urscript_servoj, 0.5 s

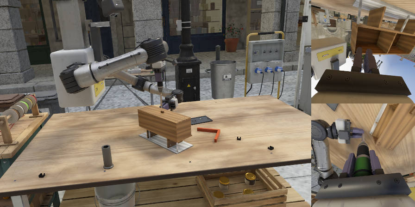R joints 106 2 -94 96 106 -85 109, 416 111 310, 0 0 -100, -29 -96 0, 33. L joints 47 41 -65 90 139 -81 85, 423 121 121, -56 -81 -18, 82 -57 0, 10. Torso joints 303. Base. Camera 434 -1362 629, -3 95 -30, 100 2 -6
servoj([1.8548, 0.0341, -1.6468, 1.6765, 1.8506, -1.4756, 1.9078]) # right
rq_move(165) # right
servoj([0.8154, 0.7225, -1.1405, 1.5628, 2.4290, -1.4126, 1.4841]) # left
rq_move(228) # left
set_torso([0.303])
set_base([0.000, 0.000, 0.0000])

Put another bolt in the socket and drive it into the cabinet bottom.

servoj([1.9291, 0.0837, -1.5773, 1.7331, 1.9326, -1.5355, 1.8834]) # right
rq_move(254) # right
servoj([0.9272, 0.6664, -1.1639, 1.3615, 2.3833, -1.6622, 1.4077]) # left
set_base([0.000, 0.000, 0.0002])
